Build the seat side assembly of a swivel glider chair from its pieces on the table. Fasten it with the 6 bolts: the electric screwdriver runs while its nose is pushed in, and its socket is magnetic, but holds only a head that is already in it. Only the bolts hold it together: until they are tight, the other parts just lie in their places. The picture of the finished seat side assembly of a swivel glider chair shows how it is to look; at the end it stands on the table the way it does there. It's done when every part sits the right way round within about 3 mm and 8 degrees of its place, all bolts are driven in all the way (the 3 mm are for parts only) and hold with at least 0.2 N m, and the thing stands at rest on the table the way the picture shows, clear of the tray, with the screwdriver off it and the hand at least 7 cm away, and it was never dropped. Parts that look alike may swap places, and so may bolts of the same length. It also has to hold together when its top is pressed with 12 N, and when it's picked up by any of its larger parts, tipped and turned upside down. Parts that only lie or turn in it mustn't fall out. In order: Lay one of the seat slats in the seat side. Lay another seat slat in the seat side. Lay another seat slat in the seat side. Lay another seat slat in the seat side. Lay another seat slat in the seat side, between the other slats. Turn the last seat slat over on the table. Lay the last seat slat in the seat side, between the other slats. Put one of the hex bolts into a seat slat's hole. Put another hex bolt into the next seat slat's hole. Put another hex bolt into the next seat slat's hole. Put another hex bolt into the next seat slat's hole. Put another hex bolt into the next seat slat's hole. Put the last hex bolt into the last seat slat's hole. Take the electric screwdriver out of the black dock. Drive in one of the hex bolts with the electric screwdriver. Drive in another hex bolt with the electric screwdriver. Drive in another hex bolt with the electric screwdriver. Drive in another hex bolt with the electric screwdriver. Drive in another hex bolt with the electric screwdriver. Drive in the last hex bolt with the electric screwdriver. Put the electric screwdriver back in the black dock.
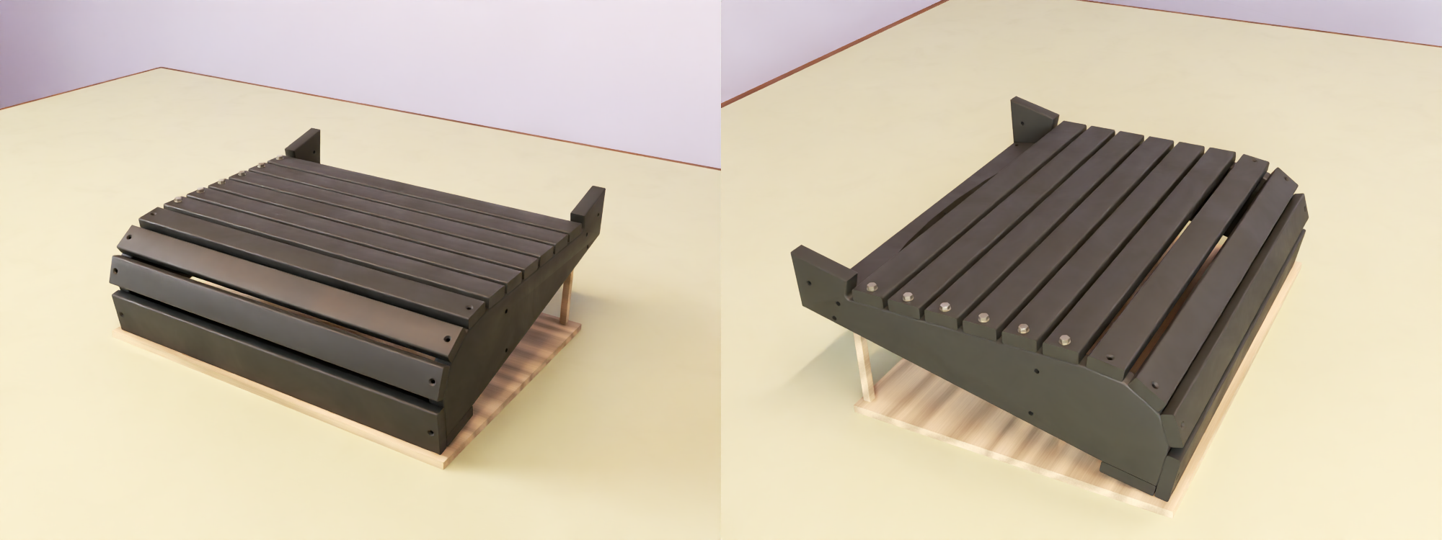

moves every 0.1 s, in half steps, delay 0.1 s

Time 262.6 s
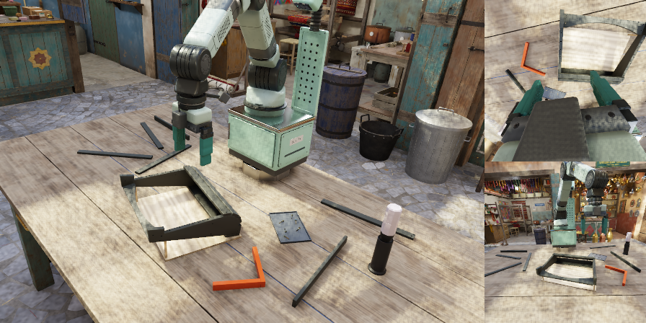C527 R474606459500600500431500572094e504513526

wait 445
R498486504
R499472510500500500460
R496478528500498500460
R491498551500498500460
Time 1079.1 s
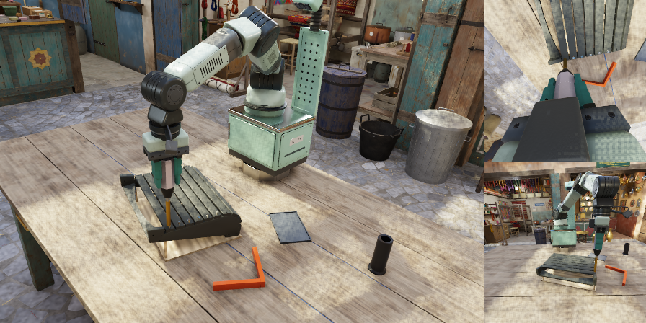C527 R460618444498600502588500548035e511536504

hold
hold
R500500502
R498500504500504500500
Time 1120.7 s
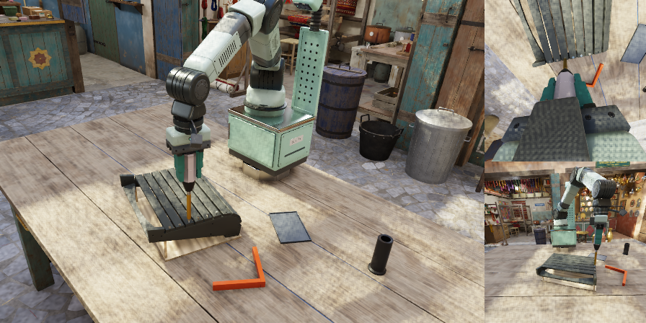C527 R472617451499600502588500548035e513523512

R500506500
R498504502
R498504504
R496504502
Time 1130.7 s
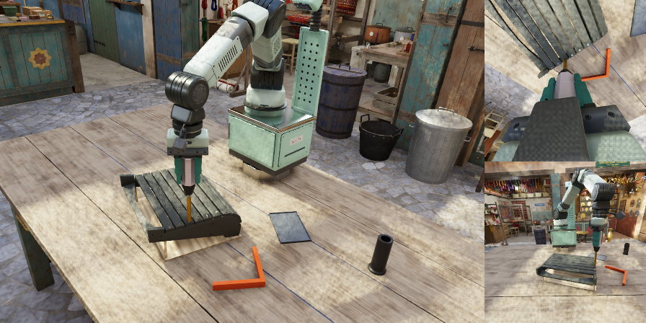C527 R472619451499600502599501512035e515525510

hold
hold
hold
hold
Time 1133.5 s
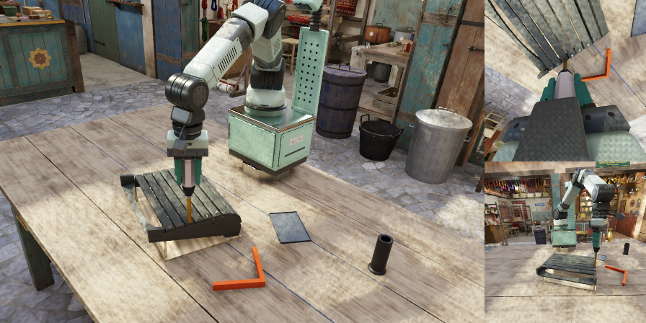C527 R472620451499600502599501512035e515526510

hold
hold
hold
hold
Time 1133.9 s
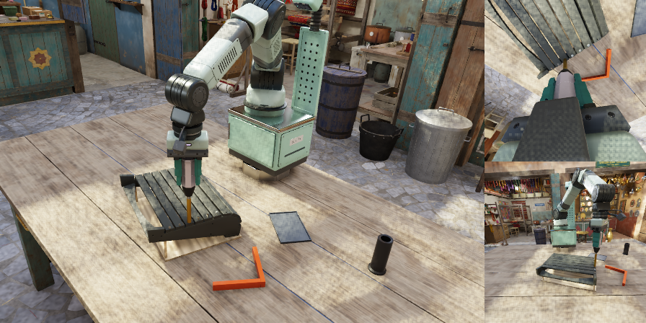C527 R472620451499600502599500512035e515526510

R500506502
R500508502
hold
hold
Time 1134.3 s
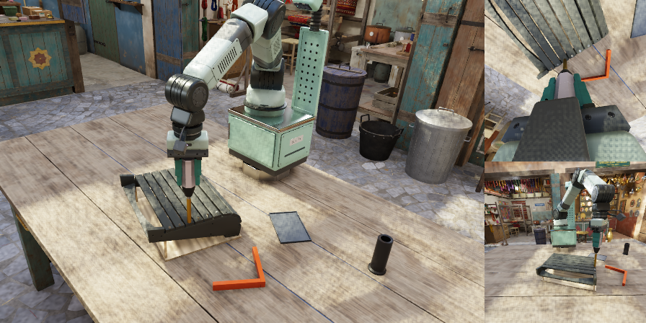C527 R472621451499600502599500512034e515526510

hold
hold
hold
hold
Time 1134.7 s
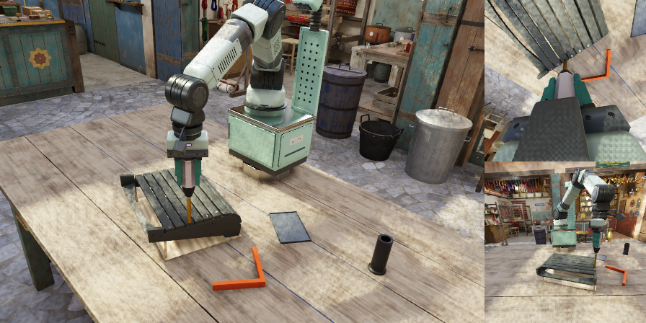C527 R472621451499600502599500512034e515526510

hold
hold
hold
hold
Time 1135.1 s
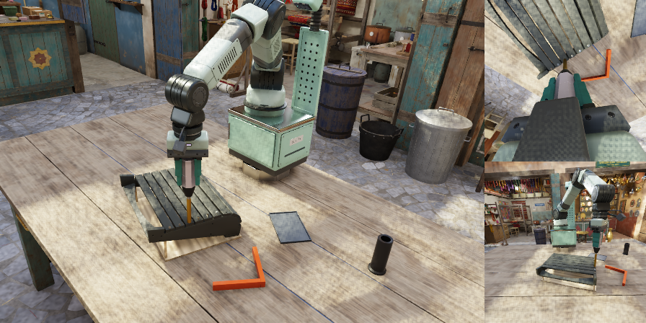C527 R472621451499600502599500512034e515526510

R500508500
hold
hold
hold
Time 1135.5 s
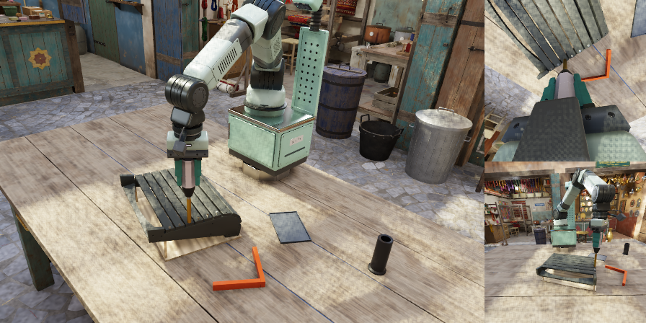C527 R472621451499600503599500512034e515526510

hold
hold
hold
hold
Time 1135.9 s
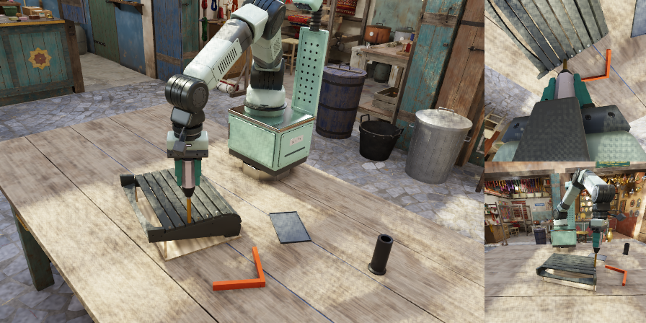C527 R472621451499600503599500512034e515526510

hold
hold
hold
hold
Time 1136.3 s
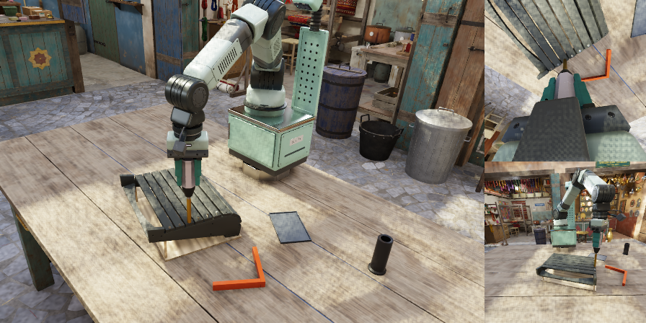C527 R472621451499600503599500512034e515526510

hold
hold
hold
hold
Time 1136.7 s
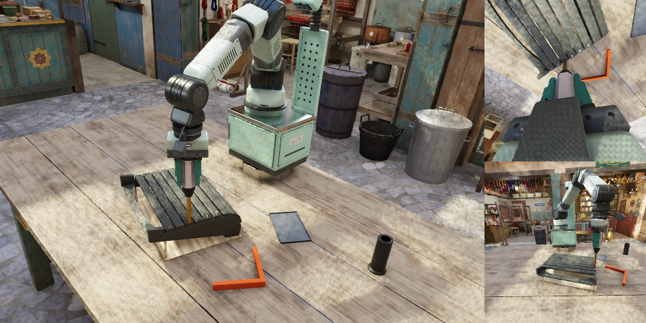C527 R472621451499600503599500512034e515526510

hold
hold
hold
hold
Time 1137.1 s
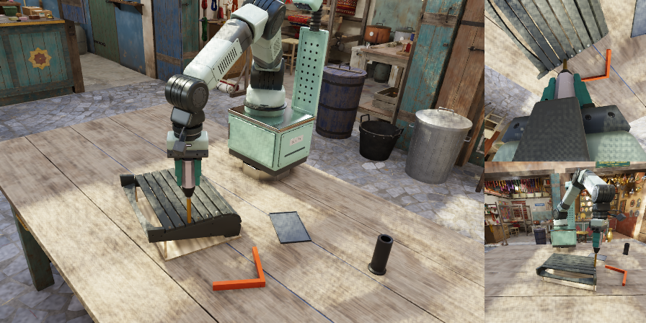C527 R472621451499600503599500512034e515526510

hold
hold
hold
hold
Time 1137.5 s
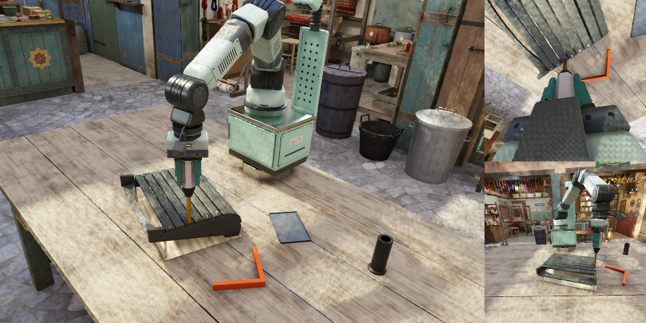C527 R472621451499600503599500512034e515526510

hold
hold
hold
hold
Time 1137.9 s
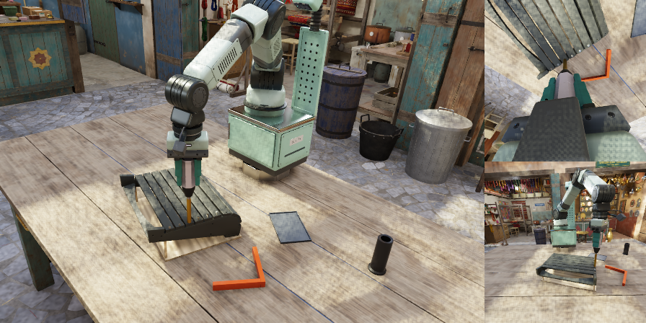C527 R472621451499600503599500512034e515526510

hold
hold
hold
hold
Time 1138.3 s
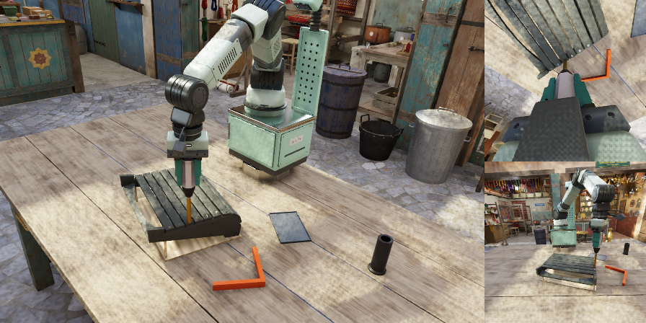C527 R472621451499600503599500512034e515526510

hold
hold
hold
hold
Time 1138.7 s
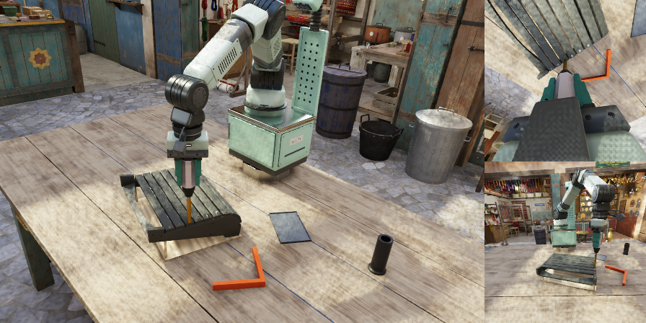C527 R472621451499600503599500512034e515526510

hold
hold
hold
hold
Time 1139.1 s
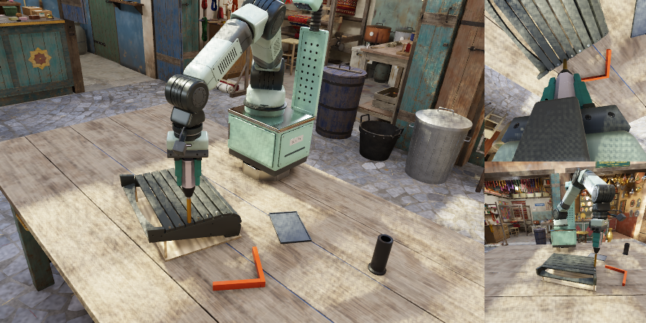C527 R472621451499600503599500512034e515526510

hold
hold
hold
hold
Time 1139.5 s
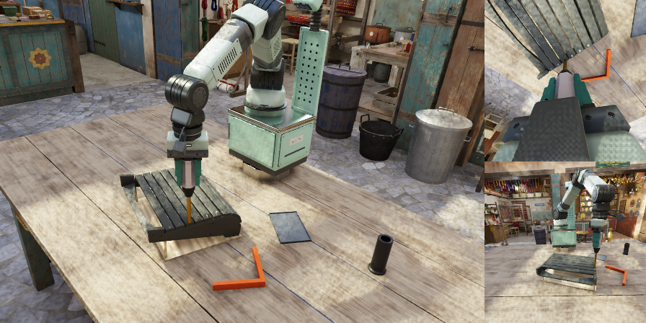C527 R472621451499600503599500512034e515526510

hold
hold
hold
hold
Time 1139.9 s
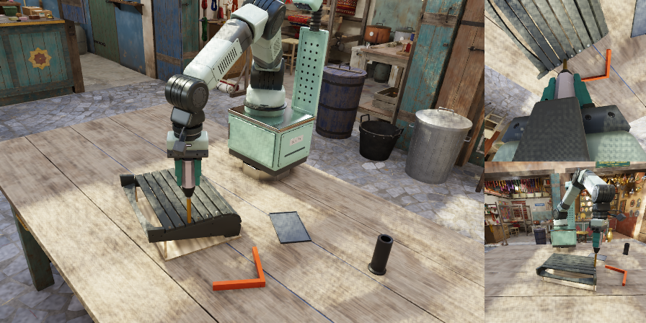C527 R472621451499600503599500512034e515526510

hold
hold
hold
hold
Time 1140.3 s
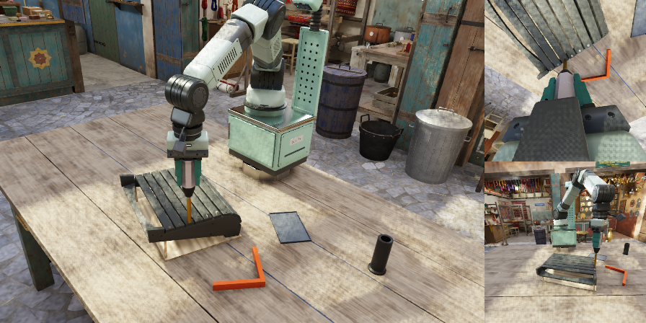C527 R472621451499600503599500512034e515526510

hold
hold
hold
hold
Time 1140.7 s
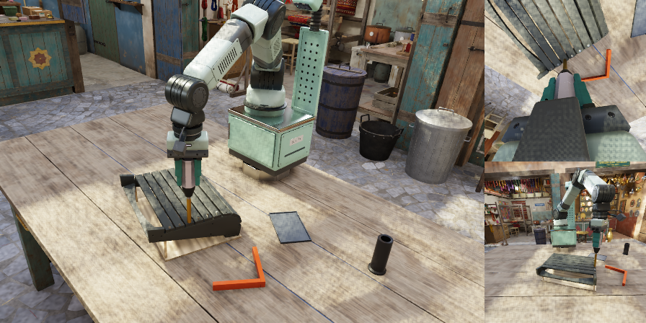C527 R472621451499600503599500512034e515526510

hold
hold
hold
hold
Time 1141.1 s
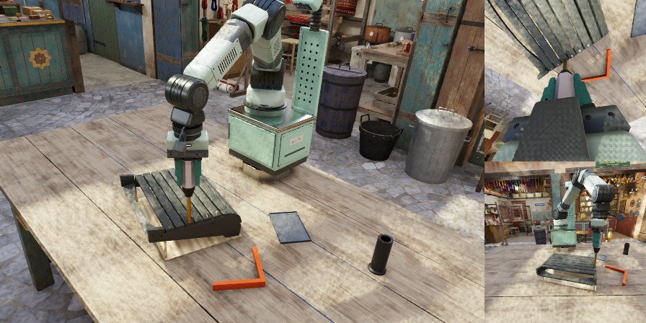C527 R472621451499600503599500512034e515526510

hold
hold
hold
hold
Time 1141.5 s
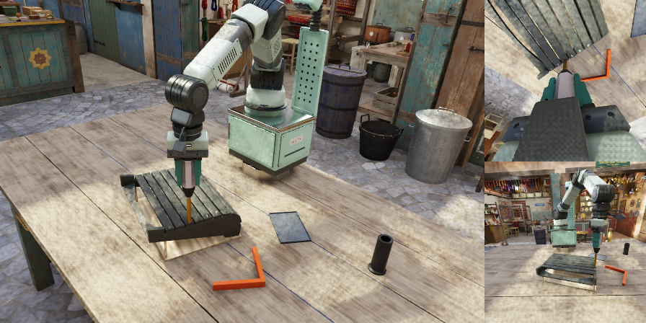C527 R472621451499600503599500512034e515526510

hold
hold
hold
hold
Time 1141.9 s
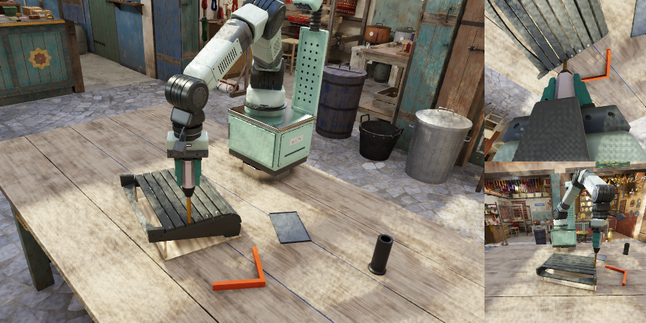C527 R472621451499600503599500512034e515526510

hold
hold
hold
hold
